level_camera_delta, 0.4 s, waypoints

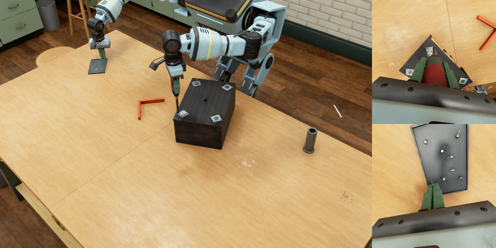R -549 1180 1921, 0 100 -1, -100 0 -7, 2. L -95 932 1263, 1 100 -1, -26 1 96, 36. Base. Camera 1210, -4 67 74, 100 6 0

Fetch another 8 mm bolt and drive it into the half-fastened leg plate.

R550470442485489486499 L501505499500500500465 B500500500
